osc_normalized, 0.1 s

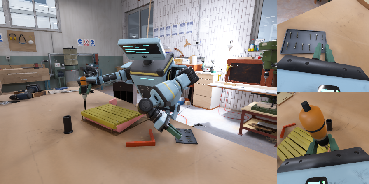R 685 -116 942, 65 50 -57, 61 -79 0, 35. L 583 461 791, -25 76 -61, 95 32 0, 13. Base. Camera 1240 719 1153, -78 -59 -22, -60 80 0

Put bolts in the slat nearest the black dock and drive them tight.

[0.000, 0.000, 0.000, 0.000, 0.000, 0.000, 1.00, 0.000, 0.000, 0.000, 0.000, 0.000, 0.000, 0.76, 0.000, 0.000, 0.000]
